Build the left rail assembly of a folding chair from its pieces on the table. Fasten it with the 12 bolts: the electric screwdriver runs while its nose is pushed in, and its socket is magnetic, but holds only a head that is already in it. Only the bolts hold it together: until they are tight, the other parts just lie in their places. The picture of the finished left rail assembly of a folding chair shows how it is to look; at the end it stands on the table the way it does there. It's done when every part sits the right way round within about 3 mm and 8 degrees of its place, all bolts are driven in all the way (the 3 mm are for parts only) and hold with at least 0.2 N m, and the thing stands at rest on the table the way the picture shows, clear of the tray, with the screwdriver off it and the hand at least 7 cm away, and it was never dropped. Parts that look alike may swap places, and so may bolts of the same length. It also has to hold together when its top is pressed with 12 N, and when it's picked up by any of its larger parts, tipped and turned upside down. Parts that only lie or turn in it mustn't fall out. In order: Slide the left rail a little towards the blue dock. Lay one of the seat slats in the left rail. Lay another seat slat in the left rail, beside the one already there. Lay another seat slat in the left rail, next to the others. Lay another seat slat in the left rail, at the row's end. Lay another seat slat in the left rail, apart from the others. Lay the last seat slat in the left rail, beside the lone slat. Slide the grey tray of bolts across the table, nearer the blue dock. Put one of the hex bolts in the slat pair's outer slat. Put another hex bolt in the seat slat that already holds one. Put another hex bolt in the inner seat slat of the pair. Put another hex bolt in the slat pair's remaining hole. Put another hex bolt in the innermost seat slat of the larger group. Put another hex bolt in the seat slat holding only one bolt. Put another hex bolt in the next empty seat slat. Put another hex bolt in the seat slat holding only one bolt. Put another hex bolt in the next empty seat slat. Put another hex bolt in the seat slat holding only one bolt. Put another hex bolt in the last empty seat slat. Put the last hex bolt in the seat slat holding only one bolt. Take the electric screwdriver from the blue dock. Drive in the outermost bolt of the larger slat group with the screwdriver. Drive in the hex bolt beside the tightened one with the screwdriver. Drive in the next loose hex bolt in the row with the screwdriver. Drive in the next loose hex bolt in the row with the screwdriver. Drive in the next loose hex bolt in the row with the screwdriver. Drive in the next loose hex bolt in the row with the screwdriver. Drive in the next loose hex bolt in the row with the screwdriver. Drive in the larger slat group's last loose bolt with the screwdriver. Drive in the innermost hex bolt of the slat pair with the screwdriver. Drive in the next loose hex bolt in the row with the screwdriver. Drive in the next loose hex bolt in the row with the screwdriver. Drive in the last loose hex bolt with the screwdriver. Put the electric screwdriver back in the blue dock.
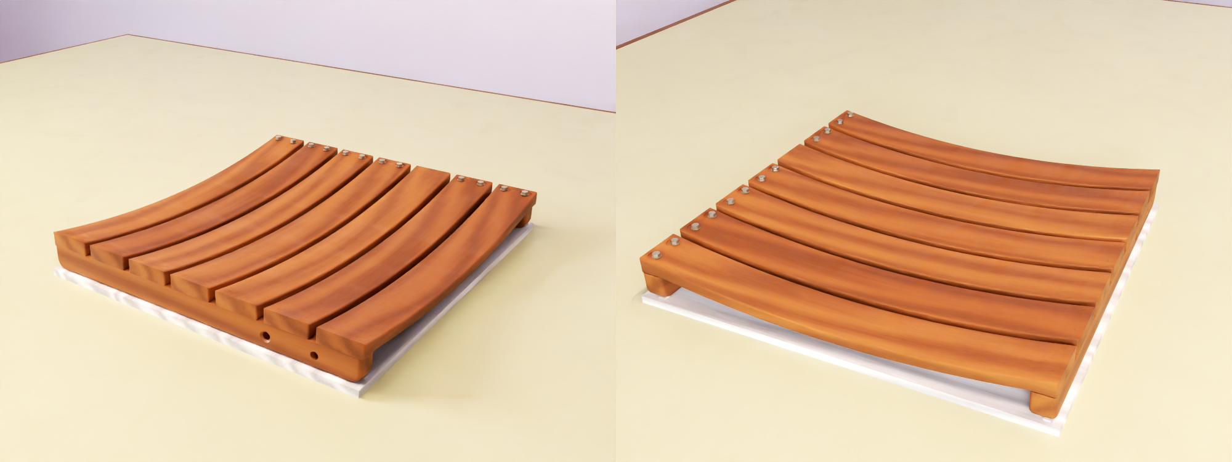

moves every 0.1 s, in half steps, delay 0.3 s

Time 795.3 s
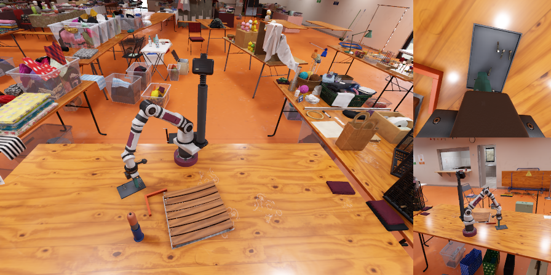C538 R405741433500600500435500576000

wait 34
R500498500
R499494498
R498488499500502500500
R498480501500508500516
R496476507500518500500
R495474511500526500500
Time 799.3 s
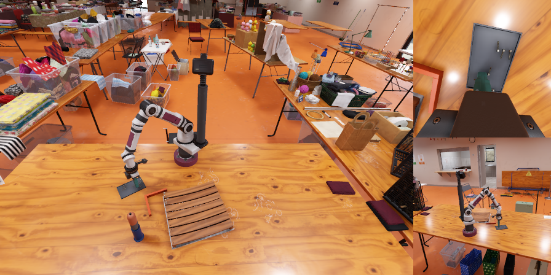C538 R405741433500600500435500576000

R492482512500530500500
R492492512500530500500
R493502508500522500500
R496506505500512500500
R499506502500506500500
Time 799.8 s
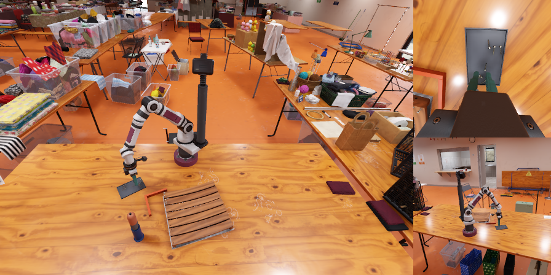C538 R404735435500600500449500586016

R500504500
hold
hold
hold
hold
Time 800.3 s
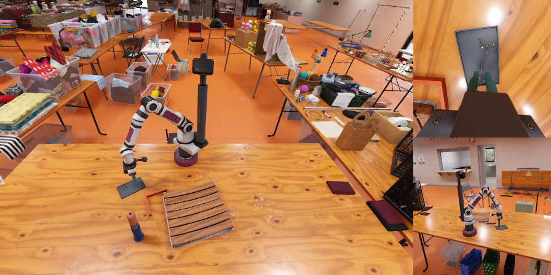C538 R403736436500600500459500591016

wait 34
R500504500500500500494
R500510500
R502518499
R502522499
R500522500
R500516500
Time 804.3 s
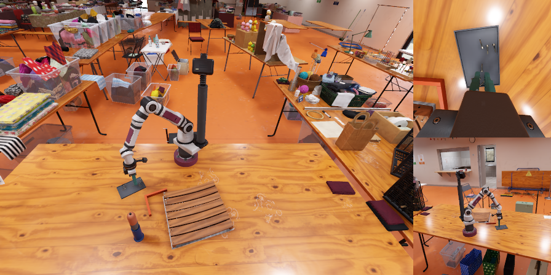C538 R403738436500600500459500591010

hold
R500502500
hold
R500502500500498500490
hold
hold
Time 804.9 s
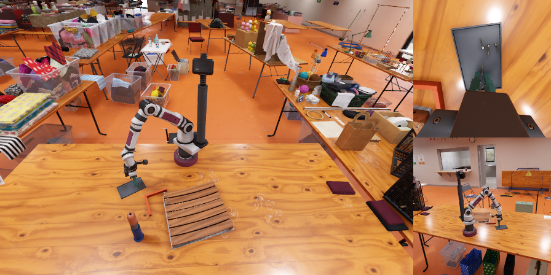C538 R403741436500600500459500591010

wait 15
R500496500
R502490499501502498500
R511478493501504496500
R519468485500506492500
R534466471500512481500
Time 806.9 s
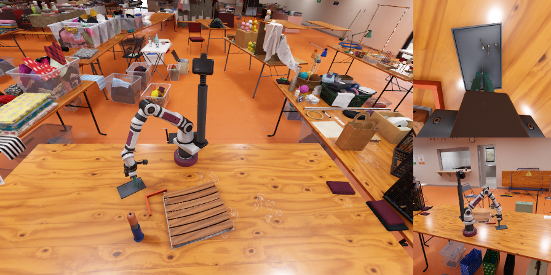C538 R403741436500600500458500591006

R553466458499520468500
R572476443498526458500
R586484430497530449500
R592486424497534443500
R591484421496534438500
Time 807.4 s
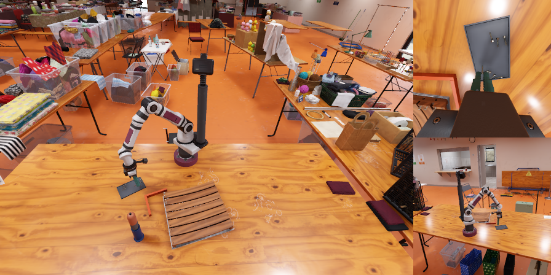C538 R410734430513599500467504594006

R590482423497534434500
R587480426498532432500
R583480427496530432500
R579478426496528432500
R576478429498528432500
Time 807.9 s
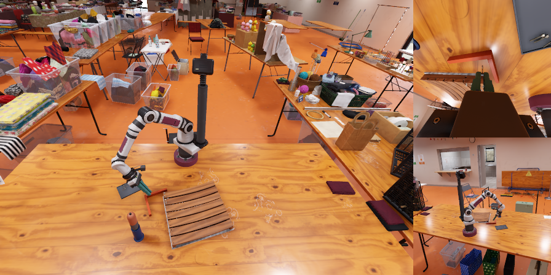C538 R433729411557581490500512599006

R571480432500526433500
R560488441502522440500
R548498454500516452500
R532506470500512466500
R520512481500508481500
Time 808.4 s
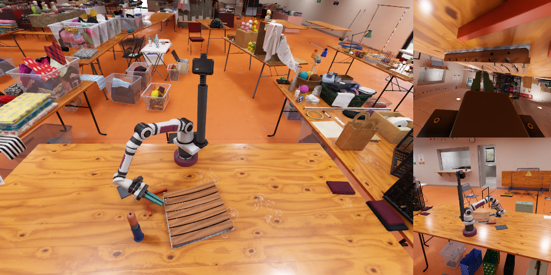C538 R454723392589536472529503596006

R509514490500504492500
R505512497
hold
hold
hold
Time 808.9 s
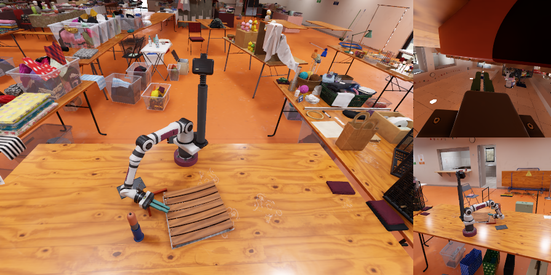C538 R461725385593512464537494593006

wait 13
R499500498
hold
R498500499499500502500
hold
R498502499
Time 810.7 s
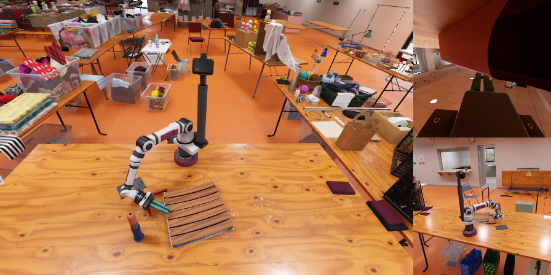C538 R461726385593512464537494593006

R498506499
R500506500
R500506500
R501504498
R501504498
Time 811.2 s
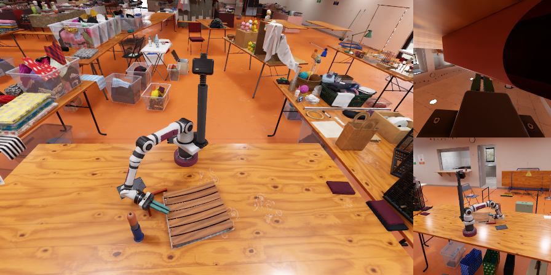C538 R461726385593513464537494593006

hold
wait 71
R500502500
R502508499
R502510499502500501500
hold
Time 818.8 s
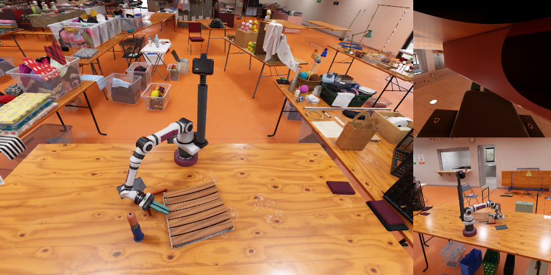C538 R461727384592513464537494593006

R500502500500500500514
R500500500500500500510
hold
hold
hold
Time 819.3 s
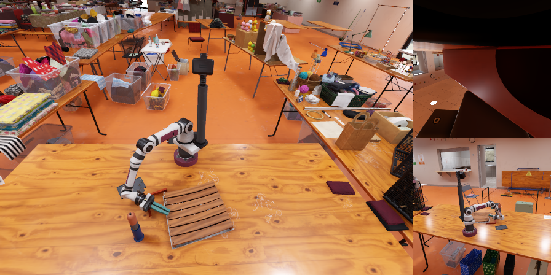C538 R461729384592513464537494593006

R498498501
R493496502
R489490503
R486484506497498503484
R482480511491496508500
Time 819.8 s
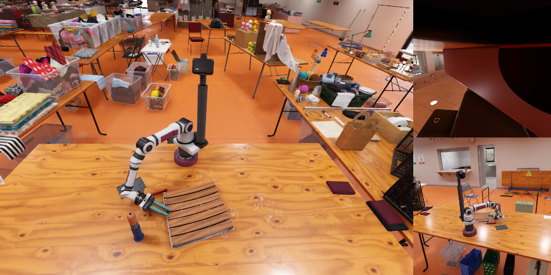C538 R461728384592513464537493593016

R478480516485492516500
R478484525475488526500
R476490530468484536500
R473500534462478543500
R472506535459474546500
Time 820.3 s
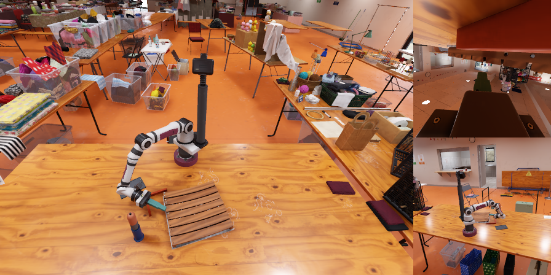C538 R456724387592519466533504594000

R472510535459470546500
R472510537459466546500
R470508537459464544500
R470508537462462543500
R470510537464458541500
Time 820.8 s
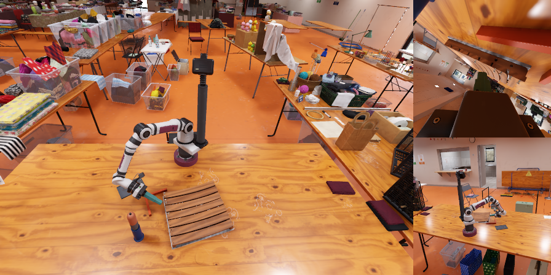C538 R450725396587543474504546589000

R470510535464456541500
R469508534465454539500
R469508534467452538500
R470506537470450537500
R470506537470448537500
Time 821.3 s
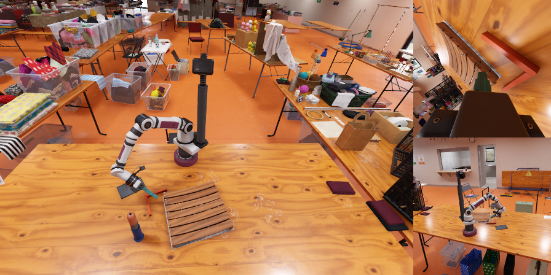C538 R442727406573566483455565561000

R470506537472446535500
R468508536475444532500
R469508534478442531500
R469506534478442531500
R469504534480440530500
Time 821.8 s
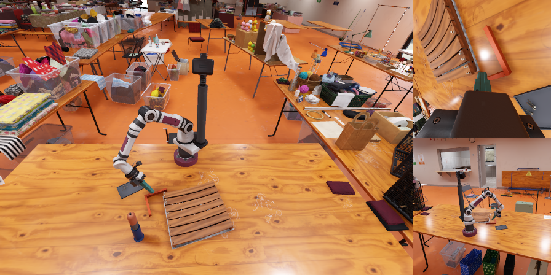C538 R434729416554583492418555513000

R469504534483438528500
R468504536484438526500
R468504536486438525500
R468504536489438524500
R468504536489436524500
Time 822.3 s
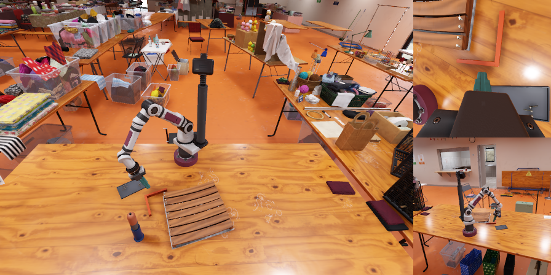C538 R425730425534594498415530457000

R468504536491434522500
R468504536494436521500
R469506534494438519500
R472506529495444517500
R478510525498456514500
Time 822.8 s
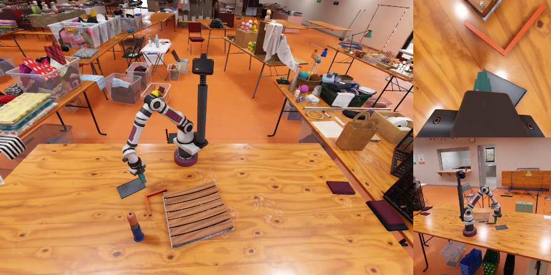C538 R416731435512599501455507411000

R484512518499468510500
R491512510500482506500
R495508503501492504500
R498504501
hold
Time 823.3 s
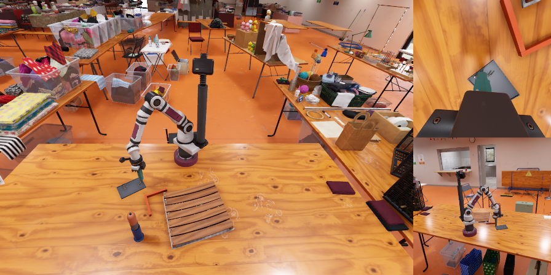C538 R411734441502600500488500401000

hold
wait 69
R500504500
R500512500500502500500
R500520500500504500500
R500524500
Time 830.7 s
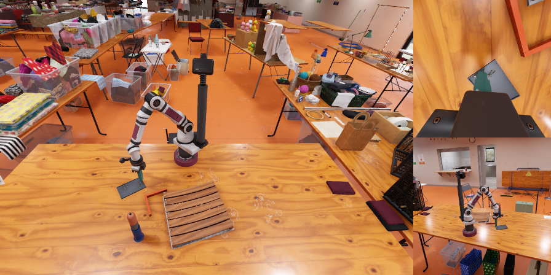C538 R410735441500600501490501401000

R500520500498502499500
R498512499
R496506499
R492502500
R487500500
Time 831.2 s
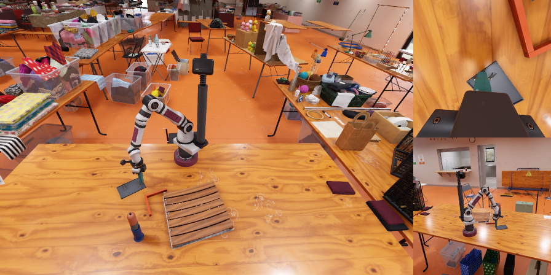C538 R410739441500600500488500401000

R485500502
R482500503
R480500502
R480500502
R485500502
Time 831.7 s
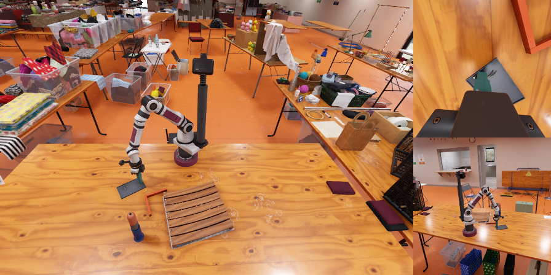C538 R408740441501600500487500401000

R492496500
R502486499
R509478499
R511476499
R510482501
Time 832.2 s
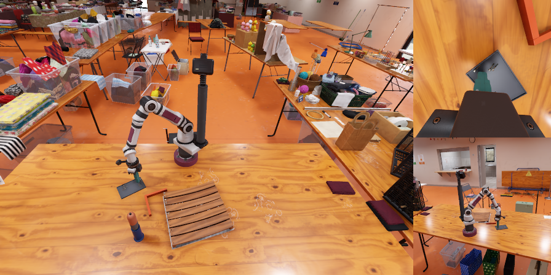C538 R404740441501600500488500401000

R506490500
hold
hold
hold
hold
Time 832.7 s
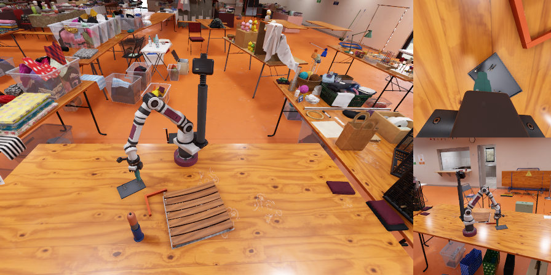C538 R406735441500600500487500401000

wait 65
R500500500500500500516
R496500501500502500500
R491502501500506500500
R487502500502508501500
R483502501502510501500
R479502500500512500500
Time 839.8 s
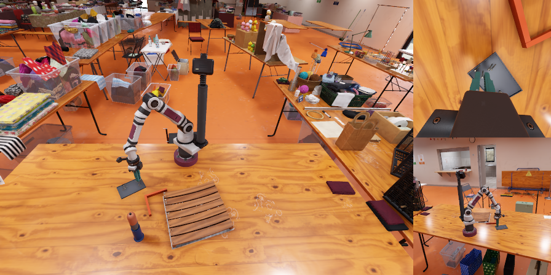C538 R405735441500600500486500401015

R479504500500512500500
R483502501500508500500
R489502501499506502500
hold
hold
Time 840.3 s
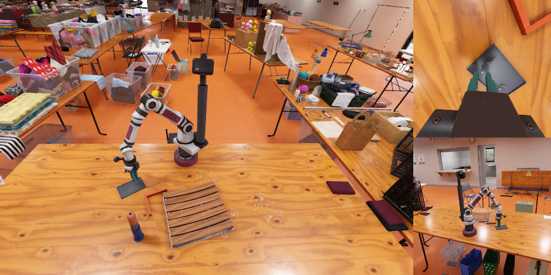C538 R401736441501600501477501403016

hold
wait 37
R500502500500498500494
R500508500500496500500
R500516500500492500500
R500522500500490500500
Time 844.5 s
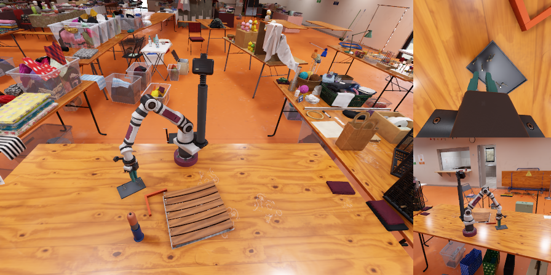C538 R400736441500600500475500403016

R500522500500490500500
R500516500
R500510500
R500506500
hold
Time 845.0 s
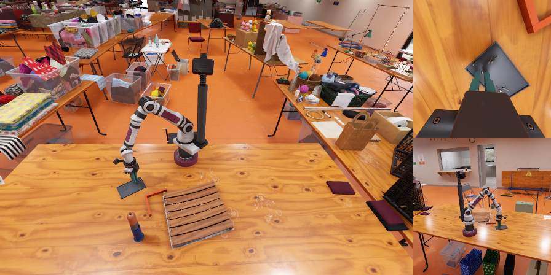C538 R400740441500600500482500402010

R500500500500500500490
hold
hold
hold
hold
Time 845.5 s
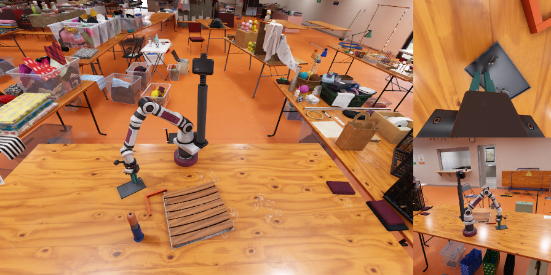C538 R400741441500600500482500402007

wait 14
R500496500
R500490500
R503482497501504498500
R507472492501512496500
R515468484500524492500
R526470477500536487500
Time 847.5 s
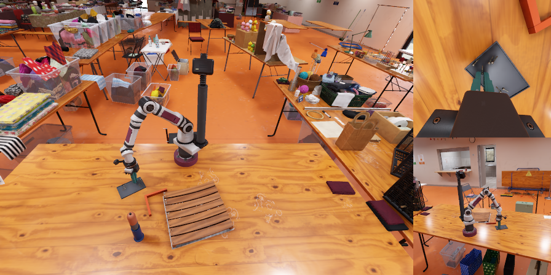C538 R400739441500600500481500402006

R537478469501550482500
R541486462505560478500
R544492459505566476500
R546494458508568475500
R546496458508568473500
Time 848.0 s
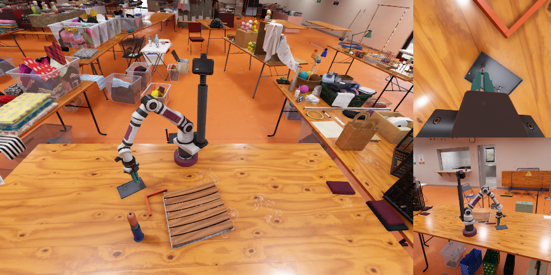C538 R406733436510599500453505412006

R544496457511566472500
R544496457513566471500
R547496456516564469500
R546496458516564467500
R546494458519562466500
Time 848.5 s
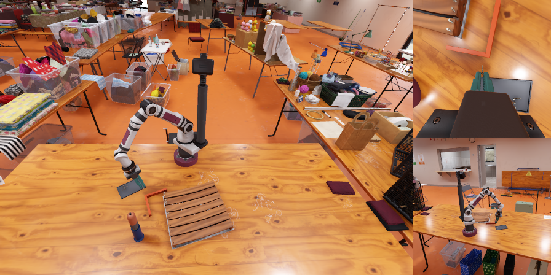C538 R418731425531595497415527455006

R546494458521560465500
R544494459524558463500
R543492457526556462500
R543492457529554461500
R544492457531552459500
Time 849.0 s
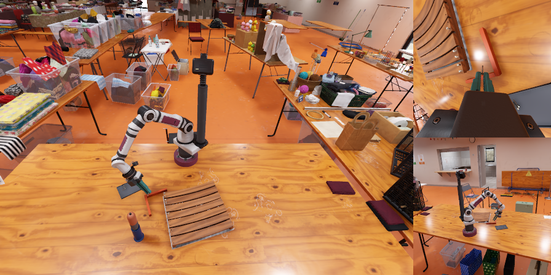C538 R430730414554584489417555512006

R546490460532552457500
R544490459534548456500
R544490459537544455500
R543490457537542453500
R543488457539540453500
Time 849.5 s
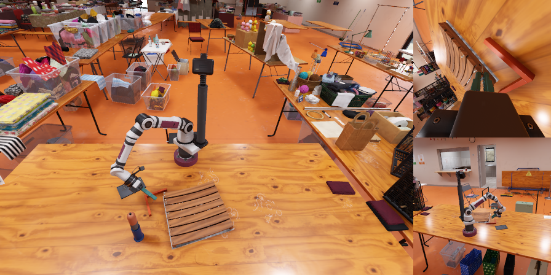C538 R443727401575563480463566566006

R543488457542536452500
R540488458542532450500
R538490457543530448500
R538492459544526451500
R534498462541522454500
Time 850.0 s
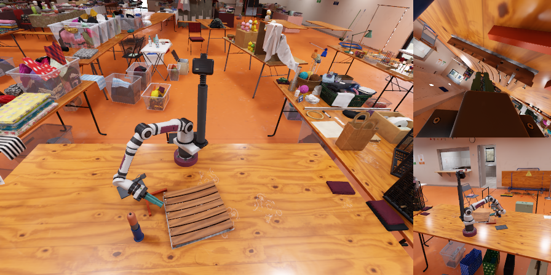C538 R453724391587540473508544589006

R529502467535518461500
R522510477526512470500
R513514485516508482500
R506516494507504490500
R502514499
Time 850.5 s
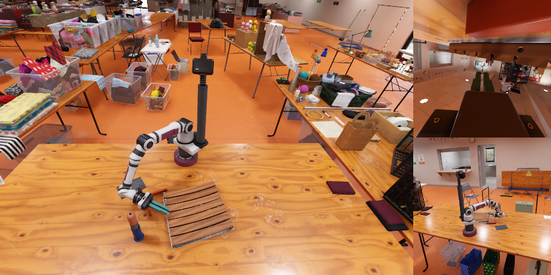C538 R462722381593515465535501594006

hold
R500504500
hold
hold
hold
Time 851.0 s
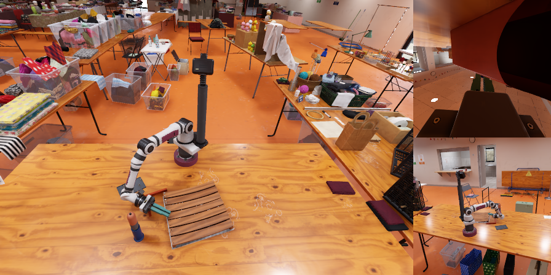C538 R463725380593511464537494593006

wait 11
R499500498501500498500
hold
R501500498
R501500498
R501504498
R500506500
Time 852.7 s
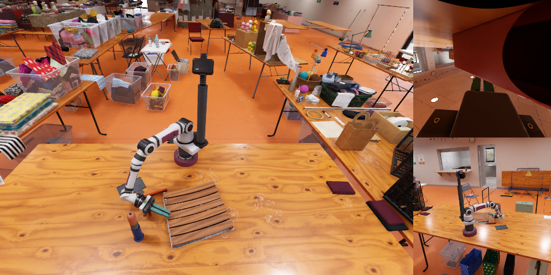C538 R463726380593510464537493593006

R500506500
R500506500
R500504500
R500504500
hold
hold
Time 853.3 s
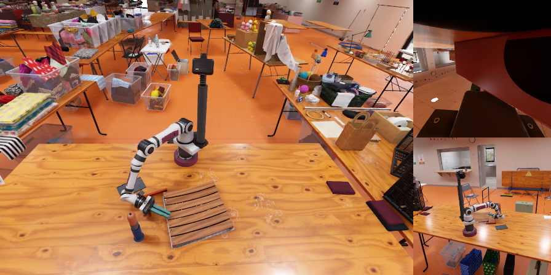C538 R463727379593510464537494593006

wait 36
R500502500
R500504500500500500514
R500504500500500500510
hold
hold
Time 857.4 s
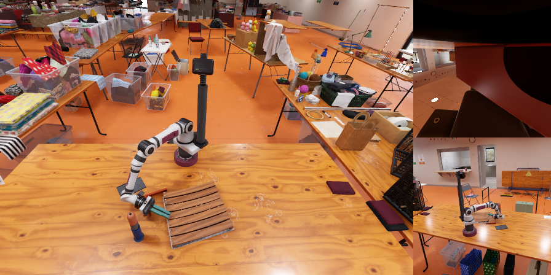C538 R463728380593510464537493593006

hold
R498498501
R495498503
R493492504
R488486505
